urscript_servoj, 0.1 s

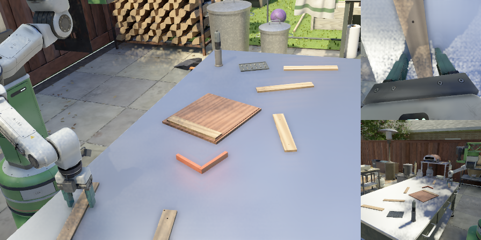R joints 88 83 -118 75 -90 61 -120, 662 -395 776, 0 0 -100, 95 32 0, 62. Torso joints 420. Base. Camera 1424 -1019 1559, -44 75 -50, 89 45 -10
servoj([1.5374, 1.4509, -2.0618, 1.3108, -1.5636, 1.0730, -2.0930])
rq_move(86)
set_torso([0.420])
set_base([0.000, 0.000, 0.0000])

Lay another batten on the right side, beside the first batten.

rq_move(149)
set_base([0.000, 0.000, -0.0003])
